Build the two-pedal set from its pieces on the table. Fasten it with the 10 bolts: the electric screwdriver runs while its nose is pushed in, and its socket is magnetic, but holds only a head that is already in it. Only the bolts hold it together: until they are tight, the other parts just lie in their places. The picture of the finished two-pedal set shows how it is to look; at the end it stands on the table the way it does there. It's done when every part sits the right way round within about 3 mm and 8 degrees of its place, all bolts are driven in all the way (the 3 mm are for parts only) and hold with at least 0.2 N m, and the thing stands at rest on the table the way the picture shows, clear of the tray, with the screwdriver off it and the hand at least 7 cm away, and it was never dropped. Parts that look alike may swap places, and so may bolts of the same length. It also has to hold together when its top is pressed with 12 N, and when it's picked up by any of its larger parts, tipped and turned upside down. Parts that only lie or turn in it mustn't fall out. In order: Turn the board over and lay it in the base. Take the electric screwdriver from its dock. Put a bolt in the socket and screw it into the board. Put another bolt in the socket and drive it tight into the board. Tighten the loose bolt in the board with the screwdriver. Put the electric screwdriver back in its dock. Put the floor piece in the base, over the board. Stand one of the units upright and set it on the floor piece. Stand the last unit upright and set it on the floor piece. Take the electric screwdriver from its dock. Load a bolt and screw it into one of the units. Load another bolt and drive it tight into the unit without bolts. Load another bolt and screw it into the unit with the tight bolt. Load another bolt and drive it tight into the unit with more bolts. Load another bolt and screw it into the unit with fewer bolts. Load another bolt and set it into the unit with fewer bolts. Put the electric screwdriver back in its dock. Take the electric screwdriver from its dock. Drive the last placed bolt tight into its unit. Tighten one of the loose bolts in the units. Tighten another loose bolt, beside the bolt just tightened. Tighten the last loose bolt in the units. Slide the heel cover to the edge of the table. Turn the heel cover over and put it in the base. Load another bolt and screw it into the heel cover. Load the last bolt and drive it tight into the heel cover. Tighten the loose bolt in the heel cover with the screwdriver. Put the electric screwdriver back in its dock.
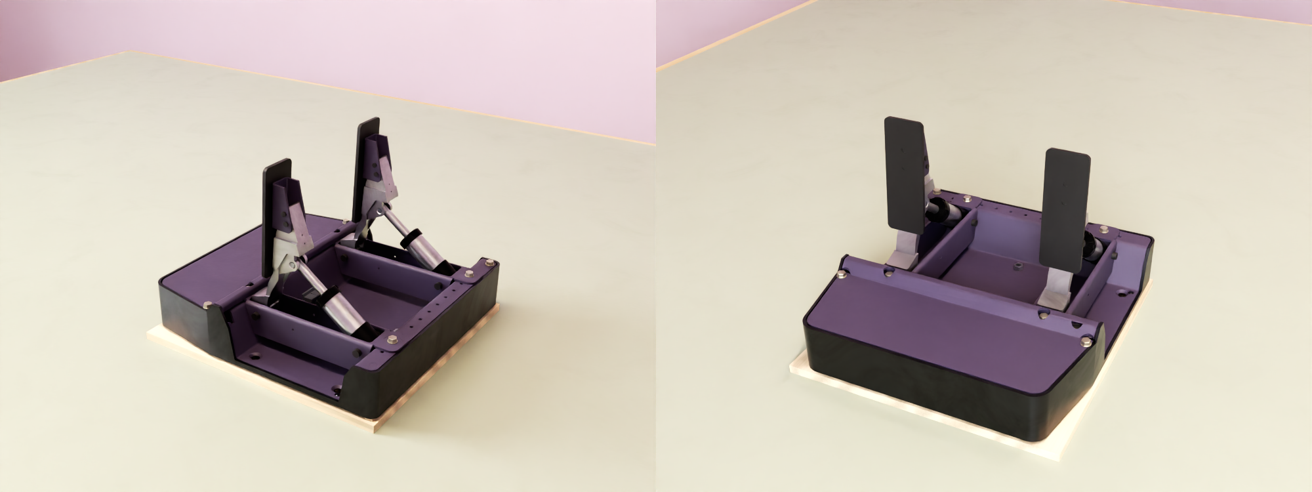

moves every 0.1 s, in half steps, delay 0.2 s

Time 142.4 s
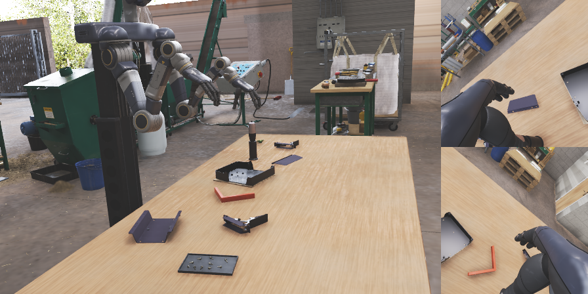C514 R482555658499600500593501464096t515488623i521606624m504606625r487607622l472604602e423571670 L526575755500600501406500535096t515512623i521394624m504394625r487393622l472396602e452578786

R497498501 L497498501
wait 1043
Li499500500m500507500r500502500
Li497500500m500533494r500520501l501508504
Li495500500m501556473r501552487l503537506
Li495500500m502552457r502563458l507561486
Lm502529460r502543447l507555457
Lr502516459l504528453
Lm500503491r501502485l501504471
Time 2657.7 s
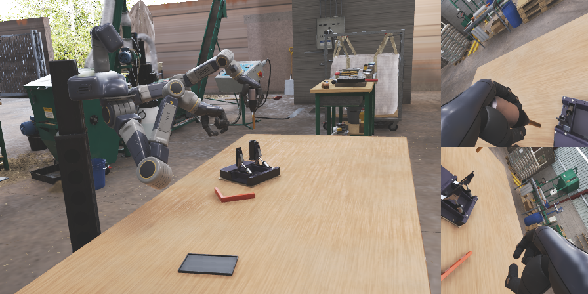C514 R497582627532593480585482550002t517534606i519560608m507543574r490540566l479539559e440600582 L533568722500600501400500494027t514477624i525435626m506434626r490457556l478458551e448545765

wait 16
L497500501
L496514501
L494532500
L495552502
L496564505
L495570502
L496566501e494534511
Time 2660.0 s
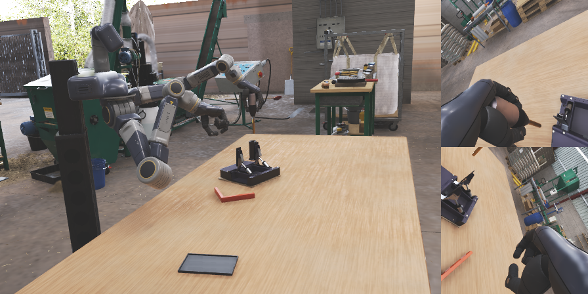C514 R497582627532593480585482550002t517534606i519560608m507543574r490540566l479539559e440600582 L533577722500600501400500493027t514477624i525435626m506434626r490457556l478458551e447552767

L496562501
L497554501
L497548501
L499536502
L497526501
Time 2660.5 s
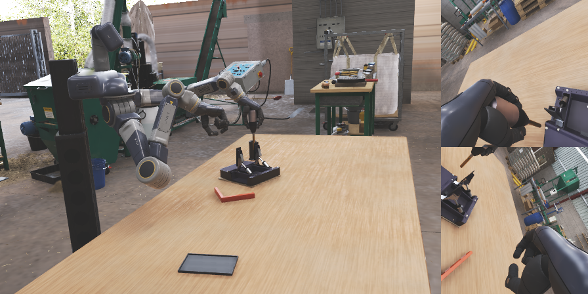C514 R497582627532593480585482550002t517534606i519560608m507543574r490540566l479539559e440600582 L532595722500600501400500494027t514477624i525435626m506434626r490457556l478458551e446561769

L496516501
L496508501
hold
hold
hold
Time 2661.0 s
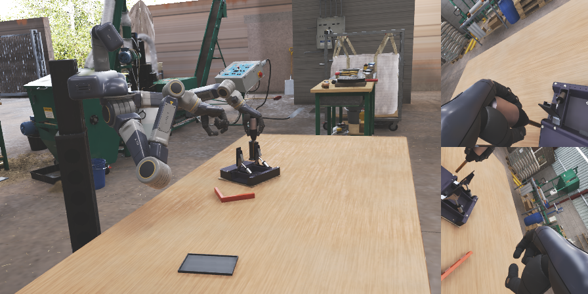C514 R497582627532593480585482550002t517534606i519560608m507543574r490540566l479539559e440600582 L533601722500600501400500494027t514477624i525435626m506434626r490457556l478458551e445564769

hold
hold
hold
hold
hold
Lt502478494
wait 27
Li497511496
hold
hold
hold
Li499511497
hold
hold
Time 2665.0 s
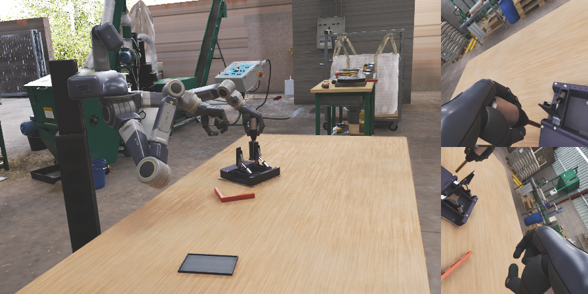C514 R497582627532593480585482550002t517534606i519560608m507543574r490540566l479539559e440600582 L533601722500600501400500494027t513477624i523435625m506434626r490457556l478458551e445564769

hold
hold
hold
hold
hold
hold
hold
hold
hold
hold
hold
hold
hold
hold
hold
hold
hold
hold
hold
hold
hold
hold
hold
hold
hold
hold
hold
hold
hold
hold
hold
hold
hold
hold
hold
hold
hold
hold
hold
hold
hold
hold
hold
hold
hold
hold
hold
hold
hold
hold
hold
hold
hold
hold
hold
hold
hold
hold
hold
hold
hold
hold
hold
hold
hold
hold
hold
hold
hold
Lt502478493
hold
hold
hold
hold
hold
hold
hold
hold
Lt502478494
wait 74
Lm500509497
hold
hold
hold
hold
hold
hold
hold
hold
hold
hold
hold
hold
hold
hold
hold
hold
hold
hold
hold
hold
hold
hold
hold
hold
hold
hold
hold
hold
hold
hold
hold
hold
hold
hold
hold
Lm500509496
hold
hold
hold
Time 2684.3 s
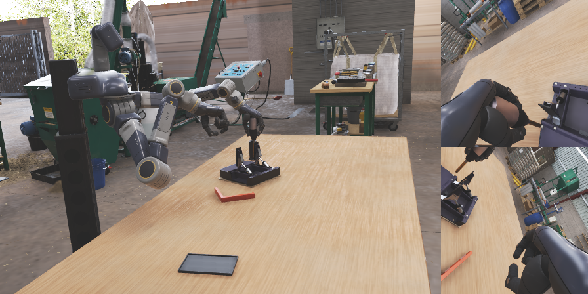C514 R497582627532593480585482550002t517534606i519560608m507543574r490540566l479539559e440600582 L533601722500600501400500494027t513477624i524435626m507434626r490457556l478458551e445564769

Lm499509497
hold
hold
hold
Lt503478494
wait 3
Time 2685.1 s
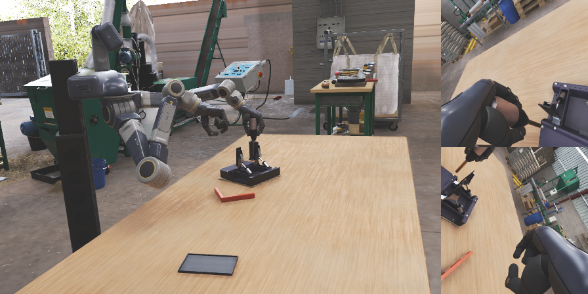C514 R497582627532593480585482550002t517534606i519560608m507543574r490540566l479539559e440600582 L533601722500600501400500494027t514477624i524435626m507434625r490457556l478458551e445564769

Lt502478494
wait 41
Li498510497
hold
hold
hold
hold
hold
hold
hold
hold
hold
hold
hold
hold
hold
hold
hold
hold
hold
hold
hold
hold
hold
hold
Lt501478494
hold
hold
Lt502478494
hold
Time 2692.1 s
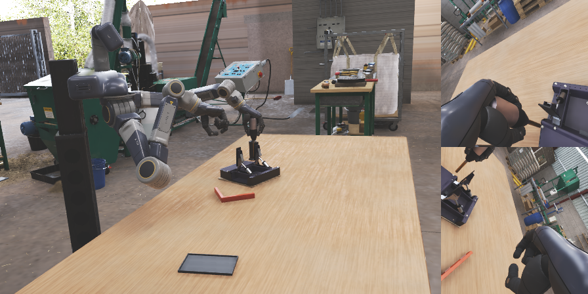C514 R497582627532593480585482550002t517534606i519560608m507543574r490540566l479539559e440600582 L533601722500600501400500494027t513477624i524435626m507434625r490457556l478458551e445564769

hold
hold
hold
hold
hold
hold
hold
hold
hold
Lt503478494
hold
hold
hold
hold
hold
hold
hold
hold
hold
hold
hold
hold
hold
Lm500509496
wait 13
Lm499509497
hold
hold
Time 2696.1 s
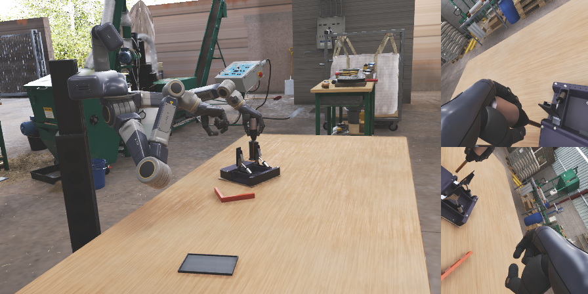C514 R497582627532593480585482550002t517534606i519560608m507543574r490540566l479539559e440600582 L533601722500600501400500494027t514477624i524435626m507434625r490457556l478458551e445564769

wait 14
Lt502478494
hold
L497500501
L499510504e500500500
L499516504
L499514502
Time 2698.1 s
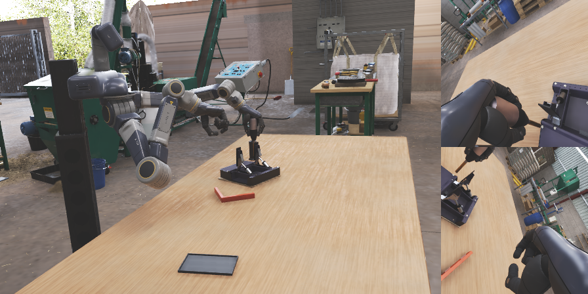C514 R497582627532593480585482550002t517534606i519560608m507543574r490540566l479539559e440600582 L533602722500600501400500494027t513477624i524435626m506434625r490457556l478458551e445564769

L497510501
L496508501
L496504501
L496502501
hold
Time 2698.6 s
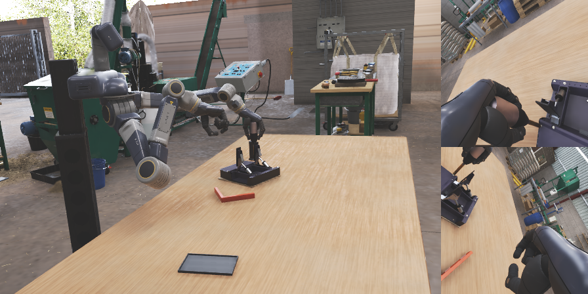C514 R497582627532593480585482550002t517534606i519560608m507543574r490540566l479539559e440600582 L533606723500600500400500494027t513477624i524435626m506434625r490457556l478458551e445566770

hold
hold
hold
hold
hold
hold
L497496501
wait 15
L497498501t503470490i497514496m500513495
L496504501t504462485i497518494m499517493
L496508501t504462484i497519493m499517492
L497506501t504461484i497520493m499518492
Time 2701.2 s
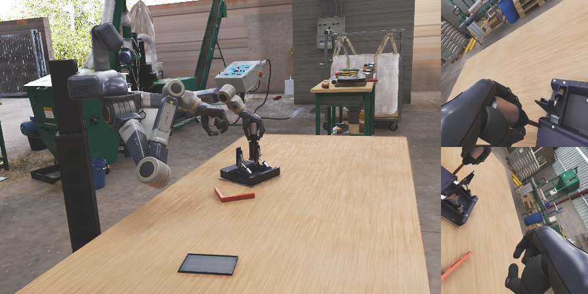C514 R497582627532593480585482550002t517534606i519560608m507543574r490540566l479539559e440600582 L533607723500600500400500494027t513476624i524435626m506435625r490457556l478458551e445566770

L497508501t505461484
L499510502
L499512502
L497512503
hold
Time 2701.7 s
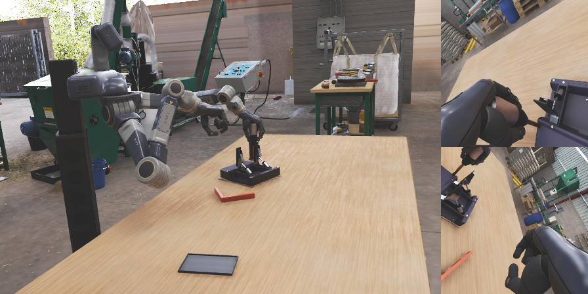C514 R497582627532593480585482550002t517534606i519560608m507543574r490540566l479539559e440600582 L533608723500600500400500494026t513476624i524435626m506435625r490457556l478458551e445567770

L497512503
hold
L497514503
hold
L497514503
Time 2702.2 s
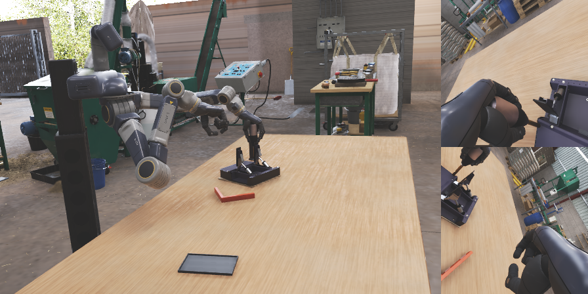C514 R497582627532593480585482550002t517534606i519560608m507543574r490540566l479539559e440600582 L533608723500600500400500494026t513476624i524435626m506435625r490457556l478458551e444568770

hold
hold
L497514503
hold
hold
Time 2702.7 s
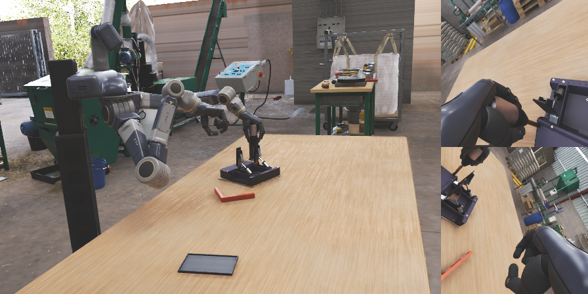C514 R496582627532593480585482550002t517534606i519560608m507543574r490540566l479539559e440600582 L533609723500600500400500494026t513476624i524435626m506435625r490457556l478458551e444568770

hold
hold
Lt501460483
Lt495460483i498521493m500514494
L497514497t494460483
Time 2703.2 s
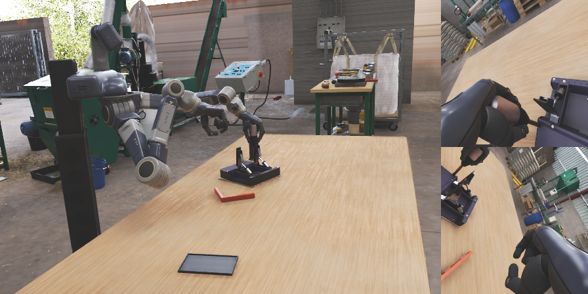C514 R496581627532593480585482550002t517534606i519560608m507543574r490540566l479539559e440600582 L533609723500600501400500493025t521476624i523434626m506438625r490457556l478458551e444568770

hold
Li498520493m500517492
Li498519493
hold
hold
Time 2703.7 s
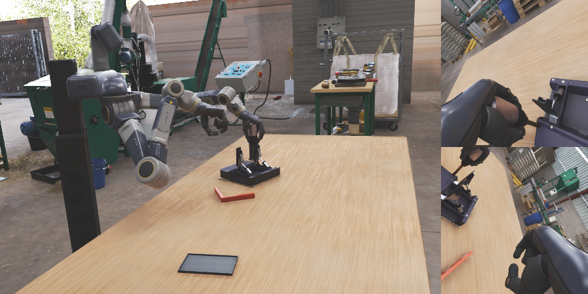C514 R496581627532593480585482550002t517534606i519560608m507543574r490540566l479539559e440600582 L533609722500600501400500494026t513476624i524436626m506435625r490457556l478458551e444568769

hold
Lt506461484
hold
hold
hold
Lt507460484
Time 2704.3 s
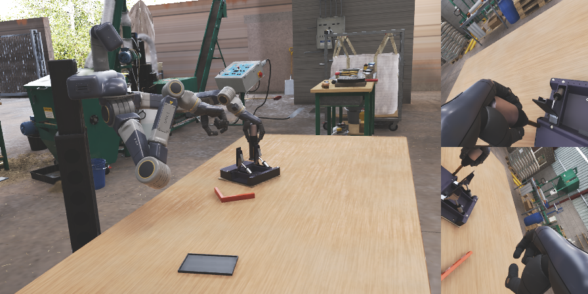C514 R497581627532593480585482550002t517534606i519560608m507543574r490540566l479539559e440600582 L533609722501600500400501494025t511476624i525436626m508435625r490457556l478458551e444568770

hold
Lt507463485i497517494m498516493
L497510503t506466488i497515495m498515494
L497506503t506469490i497513496m498513495
L497502501t506471491
